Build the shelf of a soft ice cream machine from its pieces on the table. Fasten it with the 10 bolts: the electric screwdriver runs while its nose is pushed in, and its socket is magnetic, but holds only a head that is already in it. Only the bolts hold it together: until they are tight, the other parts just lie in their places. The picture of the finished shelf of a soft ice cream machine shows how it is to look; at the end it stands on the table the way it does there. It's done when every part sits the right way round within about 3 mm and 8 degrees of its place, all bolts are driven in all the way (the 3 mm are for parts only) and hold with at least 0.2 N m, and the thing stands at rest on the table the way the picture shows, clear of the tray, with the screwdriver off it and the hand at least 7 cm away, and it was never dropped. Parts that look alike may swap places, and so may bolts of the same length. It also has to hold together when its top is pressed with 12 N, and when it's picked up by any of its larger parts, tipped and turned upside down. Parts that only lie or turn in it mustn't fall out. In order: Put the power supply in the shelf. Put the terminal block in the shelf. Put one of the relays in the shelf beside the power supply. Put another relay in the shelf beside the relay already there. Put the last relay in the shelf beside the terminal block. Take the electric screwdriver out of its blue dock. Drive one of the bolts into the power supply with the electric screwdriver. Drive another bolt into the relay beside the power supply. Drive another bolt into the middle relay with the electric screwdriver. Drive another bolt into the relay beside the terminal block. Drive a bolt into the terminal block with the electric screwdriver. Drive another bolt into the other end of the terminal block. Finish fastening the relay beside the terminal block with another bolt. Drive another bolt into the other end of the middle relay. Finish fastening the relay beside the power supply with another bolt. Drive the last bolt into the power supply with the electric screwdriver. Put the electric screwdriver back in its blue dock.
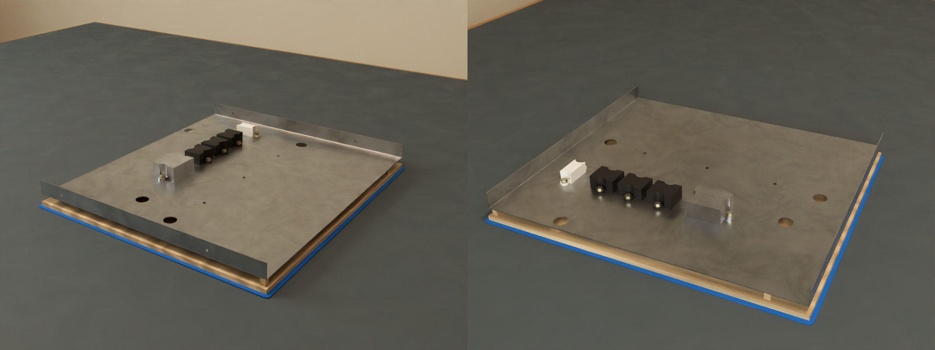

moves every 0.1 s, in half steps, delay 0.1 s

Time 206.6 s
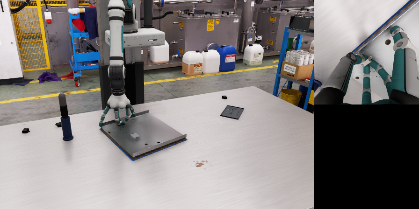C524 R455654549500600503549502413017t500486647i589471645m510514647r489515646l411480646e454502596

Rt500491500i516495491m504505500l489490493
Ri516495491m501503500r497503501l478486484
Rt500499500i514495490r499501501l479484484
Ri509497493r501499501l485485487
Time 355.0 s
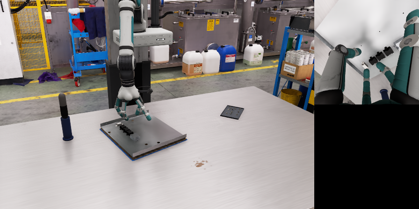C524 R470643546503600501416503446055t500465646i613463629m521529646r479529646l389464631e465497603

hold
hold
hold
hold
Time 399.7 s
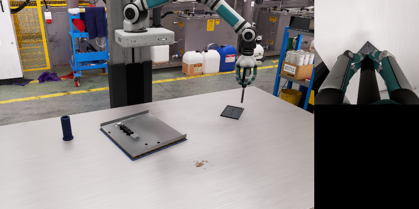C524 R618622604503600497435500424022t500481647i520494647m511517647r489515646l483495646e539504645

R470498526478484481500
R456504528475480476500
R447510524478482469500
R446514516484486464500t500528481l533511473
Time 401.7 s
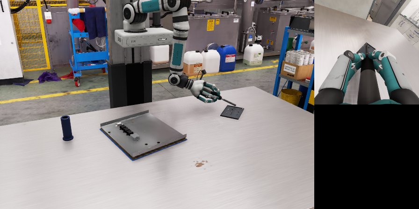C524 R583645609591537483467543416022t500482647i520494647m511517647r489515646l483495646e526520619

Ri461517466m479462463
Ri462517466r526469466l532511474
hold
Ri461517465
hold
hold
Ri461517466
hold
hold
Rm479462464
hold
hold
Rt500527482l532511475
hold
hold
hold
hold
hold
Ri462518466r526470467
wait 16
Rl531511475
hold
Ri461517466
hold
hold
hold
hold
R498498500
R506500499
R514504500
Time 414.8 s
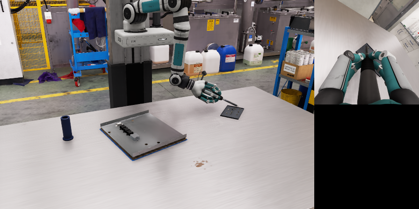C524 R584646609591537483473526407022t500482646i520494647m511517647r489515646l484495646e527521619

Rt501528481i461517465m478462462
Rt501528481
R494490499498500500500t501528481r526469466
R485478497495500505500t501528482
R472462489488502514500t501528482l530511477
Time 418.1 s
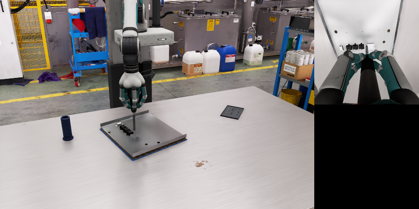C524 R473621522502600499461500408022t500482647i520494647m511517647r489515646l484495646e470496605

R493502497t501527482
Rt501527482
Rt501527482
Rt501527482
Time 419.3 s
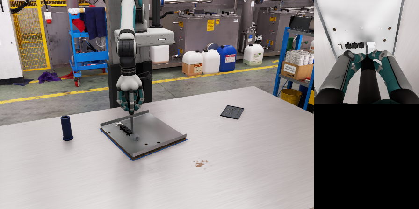C524 R472622521503600499461500408022t500482647i520494647m511517647r489515646l484495646e468498604

Rt501527482
Rt501527482
Rt501527482
Rt501527482
Rt501527482
Rt501527482
Rt501527482
Rt501527482
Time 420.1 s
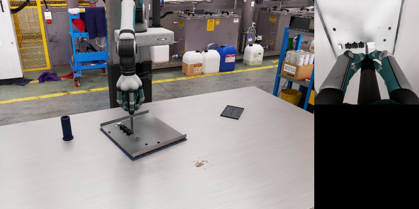C524 R472622521503600499461500408022t500482647i520494647m511517647r489515646l484495646e468498604

Rt501527482l528512479
R498498502502500500500t501527482
R500502502t501527482
R500504502t501527482l528511479
R501506504t501527482
R501506504t501527482
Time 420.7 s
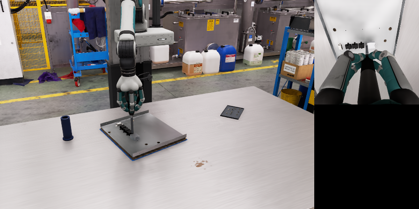C524 R472623521503600500461501408022t500482646i520494647m511517647r489515646l484495646e468499603

R501506504t501527482
R500502502t501527482
R501502504t501527482
Rt501527482
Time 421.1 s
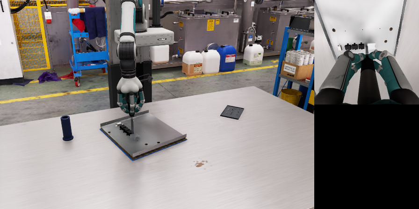C524 R472625522503600500461501408022t500482646i520494647m511517647r489515646l484495646e469500603

Rt501527482i461517466
Rt501527482
Rt501527482
Rt501527482
R498500502500500500500t501527482
Rt501527482
R498504502t501527482
R498506500t501527482
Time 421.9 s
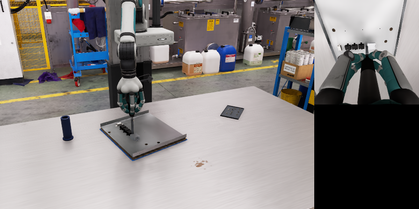C524 R472625522503600500461501408022t500482646i520494647m511517647r489515646l484495646e469500603

R498508500t501527482
Rt501527482m478463463
R501506504t501527482
R501508504t501527482
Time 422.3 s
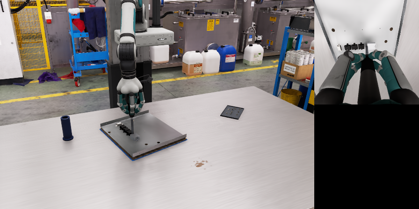C524 R472626522503600500461501408022t500482646i520494647m511517647r489515646l484495646e469501602

R499502504t501527482
R497504505t501527482
R496506503t501527482
R496508501t501527482
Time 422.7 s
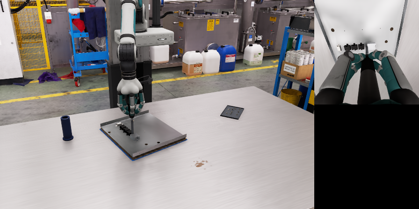C524 R472627522503600499461501408022t500482646i520494647m511517647r489515646l484495646e469501602

R498508502t501527482
Rt501527482
Rt501527482
Rt501527482
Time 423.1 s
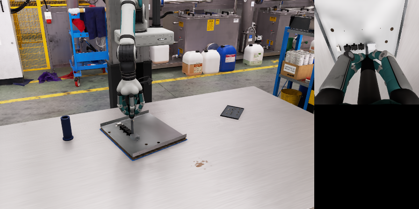C524 R472627522503600500461501408022t500482646i520494647m511517647r489515646l484495646e468502602

Rt501527482
Rt501527482
Rt501527482
R499508504t501522486i467516473m482466470r523474474l522509485
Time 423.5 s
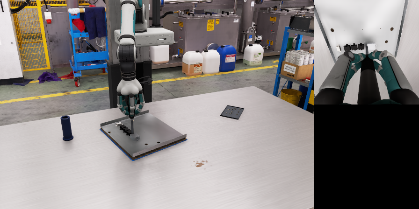C524 R472627522503600500461501408022t500482646i520494647m511517647r490515646l484495646e468502602

R499514504t501518490i471515479m484469476r521478480l517507490
R499518504t501516492i474514482m486472479r519481483l513506493
R499522504t501514493i477514484m488474482r517483486l510505495
R499526504t500516491i478507487m487481487r512483487l518505488
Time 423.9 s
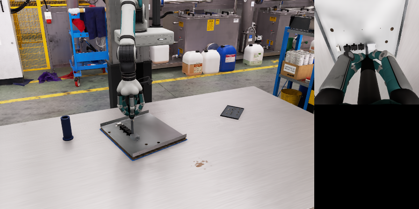C524 R472628522503600499461500408022t500481647i520494647m511517647r489515646l483495646e468502602

R499526506t500515492i479506488m488482488r512484489l517505489
R499528506t500514492i480506489m489483489r511485489l516505490
Rt500513493i481506490r511486490l515505491
R497530509i482506490m490484490
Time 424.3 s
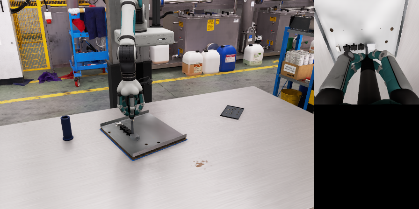C524 R472628521503600499461500408022t500481647i520493647m511517647r489515646l483494646e468503602

Rr511487491l514505492
hold
R499530506t500513494i483506491
hold
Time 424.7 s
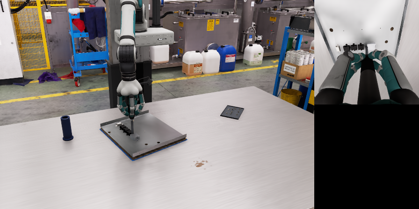C524 R472628522503600499461500408023t500481647i520493647m511517647r489515646l483494646e468503602

Rt500512494m490485491r510487492
hold
hold
R499530506m491485491l513504493
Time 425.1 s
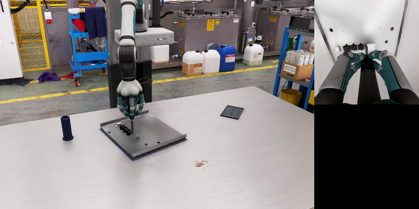C524 R472628521503600499461500408023t500481647i520493647m511517647r488515646l483494646e468503601

hold
R497530509
hold
hold
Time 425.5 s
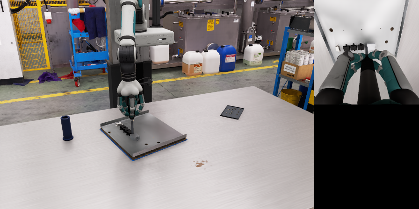C524 R472628521503600499461500408023t500481647i520493647m511517647r488515646l483494646e468503601

R499532506
hold
hold
R499530506
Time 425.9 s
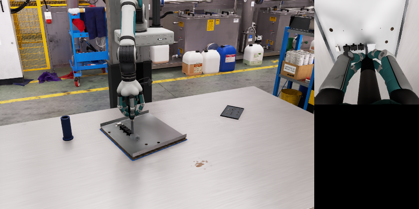C524 R472629522503600499462500408023t500481647i520491647m513516647r491516646l483496645e468503601

hold
hold
hold
R499532508
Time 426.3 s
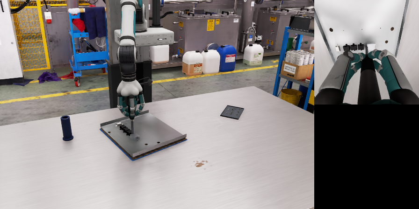C524 R472629521503600499461500408023t500481647i520492647m512516647r490515646l483495645e469503601

hold
hold
hold
hold
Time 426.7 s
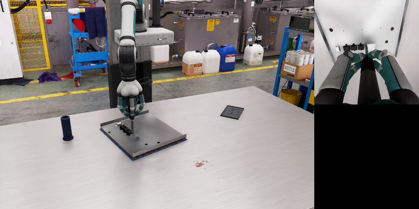C524 R472629522503600499461500408023t500481647i520492647m512516647r490515646l483495645e469503601

hold
hold
R499534506t500511495i485506493m491487493r508489493l511503494
Rt500504498i494503497m496495497r503495497l505501498
Rt500499500i500500501m500500501r500500501l500500501
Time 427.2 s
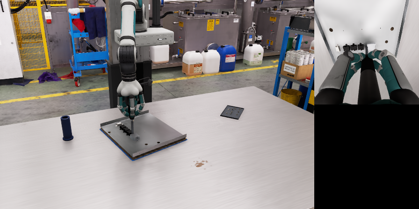C524 R472629521503600499461500408023t500480647i520492647m512517647r489515646l483495645e469503601

Ri501500500m500501500r500501500l499500500
Rt500499500m500501500r500501500
Ri501500499m500501499r500501499l499500499
Rt500498499i502500499m501501499r499502499l498499499
Rt500494500i505499500m503504500r496505500l494498500
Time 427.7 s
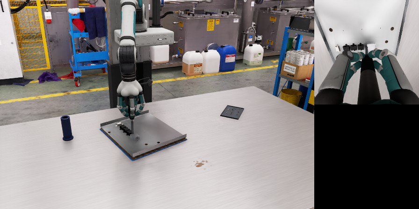C524 R472629521503600499461500408027t500478647i522491647m513518647r489517647l481495646e469503601

Rt500494500i505500500m503504500l494497501
Rt500497500i503501500m502502500l496498501
Ri500501500l498499501
R499532508i498501500r499500500
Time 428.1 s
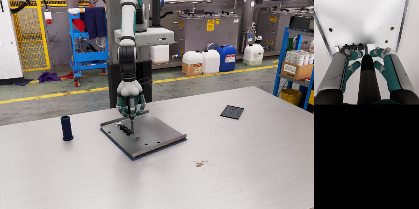C524 R472629521503600499461500408038t500473647i527491647m516522647r485522647l475492646e469503601

R501532506
R503532506
R503532504t500501500i499501500m499499500r501499500l501500500
Rt500505500i496502500m497496500r503497500l504501500
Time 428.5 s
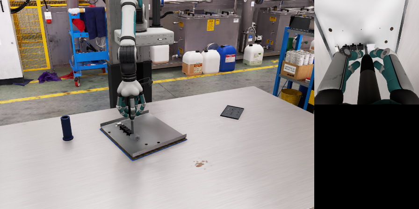C524 R472629521503600499461500408038t500473647i525492647m516522647r484521647l475492647e469503601

R501532506t500508500i495502500m496496500r505494500l508502500
Rt500505500i495502500m496495500r503496500l505502500
Rt500501500i494502500m496495500r503496500l505502500
Rt500504498i495501498m497496498r502496498l505502498
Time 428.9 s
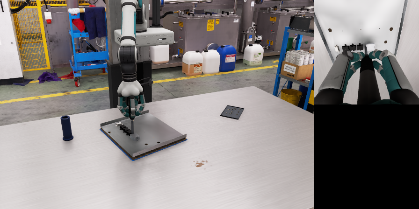C524 R472629521503600499461500408027t500478647i522493647m512518647r488517647l480494647e469504601

Rt500518490i477507485m486481485r513481486l523507485
Rt500530481i463512470m478469470r522469471l537512470
Rt500534475i458513461m475464461r525465462l542514460
Rm475465461
Rl541513462
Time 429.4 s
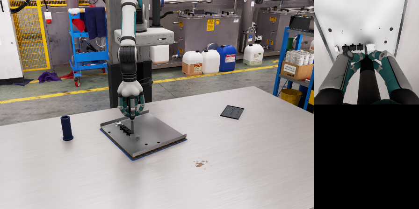C524 R472629521503600499461500408022t500480646i520495646m511516646r489515646l482495646e469504601

hold
Rm475465462
R499528508
R499524508
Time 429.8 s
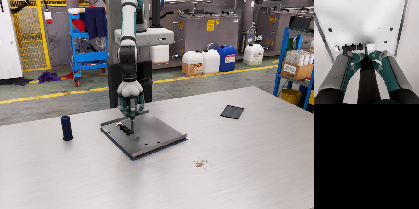C524 R472629521503600499461500408022t500480646i519495646m511516646r490515646l482495646e469504601

R499516506
R499508506
R499496506
R501484506
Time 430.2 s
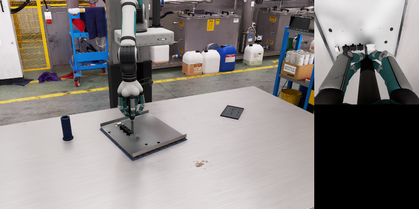C524 R472628521503600499461500408022t500480646i520495646m511516646r490515646l482495646e469503602

R501470506
R501454504m475465461
R500452502
R498468502
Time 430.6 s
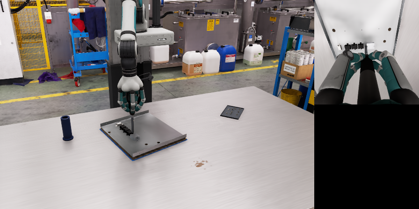C524 R473622521503600499461501408022t500480646i520495646m511516646r489515646l482495646e469499603

R498484500
R500492500
hold
hold
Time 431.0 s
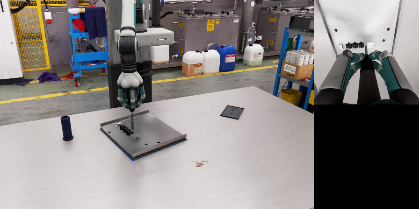C524 R473619521503600500461501408022t500480646i520495646m511516646r489515646l482495646e469497604

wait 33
Rr525466463
hold
hold
hold
hold
hold
hold
hold
hold
hold
Rm476464462
hold
hold
hold
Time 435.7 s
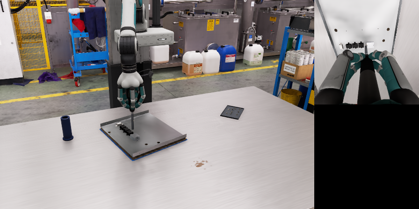C524 R473619521503600500461501408022t500480646i520495646m511516646r490515646l482495646e469497604

hold
hold
hold
hold
hold
hold
hold
hold
hold
hold
hold
hold
hold
hold
Rm475465462
hold
hold
hold
hold
hold
hold
hold
hold
hold
hold
hold
hold
hold
hold
hold
hold
hold
hold
hold
Rr524466463
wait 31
Rl540513462
hold
hold
hold
hold
hold
hold
hold
hold
hold
hold
hold
hold
hold
hold
hold
hold
hold
hold
hold
hold
hold
hold
hold
hold
hold
hold
R505492507
R515484514500502500500
R535476526500504500500
R560472542500506500500
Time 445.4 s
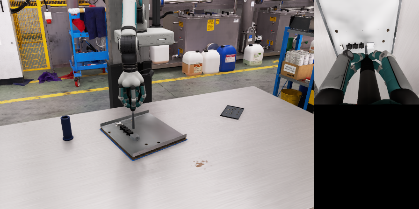C524 R475618523503600500460501408022t500480646i520495646m511516646r490515646l482495646e471494606

R578474553500508500500
R587480558500508500500
R589486557500508500500
R589490555500508500500
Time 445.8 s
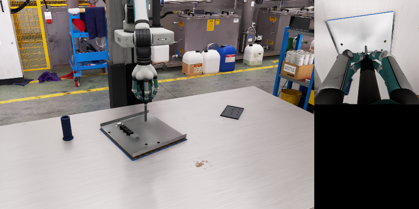C524 R490614532502600499456501410022t500480646i520495646m511516646r490515646l482495646e477487611

R589492555500510500500
R589492553500510498500
R589494557500508498500
R592496559500508500500
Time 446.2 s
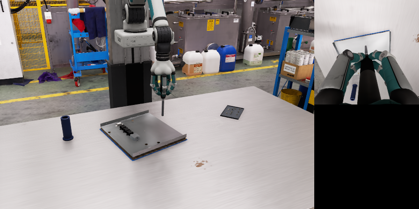C524 R512612545502600499449500414022t500480646i520495646m511516646r490515646l482495646e488481619

R594498561500510500500
R591498555500510498500
R587500554500508498500
R585500556500508498500
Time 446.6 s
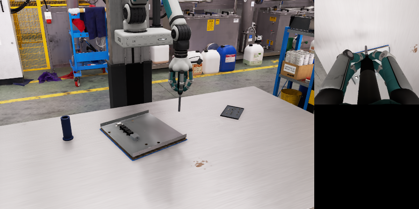C524 R532613557502600498443500418022t500480646i520495646m511516646r490515646l482495646e498480625

R585500558500508498500
R585498558500510498500
R587498558500510500500
R592500559500508500500
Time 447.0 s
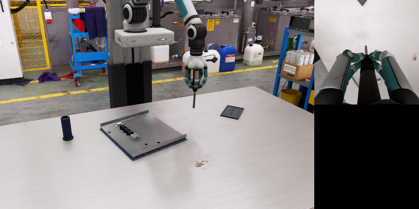C524 R551613569502600497438499422022t500480646i520495646m511516646r490515646l482495646e507480630

R592500559500508498500
R591500555500508498500
R591500553500510498500
R589504553500510498500
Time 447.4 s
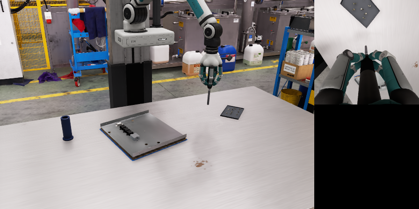C524 R571614581502600497433499426022t500480646i520495646m511516646r490515646l482495646e517484636

R587506554500508498500
R587510556502508498500l540514462
R585514554500508498500
R576518552500508498500
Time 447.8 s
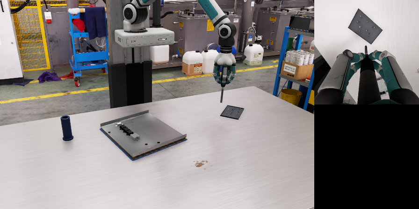C524 R591617592502600497428499431022t500480646i520495646m511516646r490515646l482495646e527490640

R560518540500506498500i458511461
R539514526500504498500
R519508515
hold
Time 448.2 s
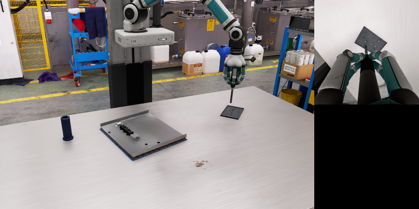C524 R603621600502600496425499433022t500480646i520495646m511516646r490515646l482495646e532495643

hold
hold
hold
hold
